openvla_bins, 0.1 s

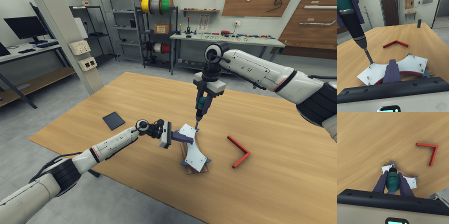R 162 -14 556, 0 72 69, 50 60 -62, 36. L 116 149 585, 93 29 24, -3 69 -72, 0. Base. Head 0 44. Camera 575, 0 -72 -69

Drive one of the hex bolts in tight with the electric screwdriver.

128 128 128 128 128 128 0 128 128 128 128 128 128 0 128 128 128 128 128
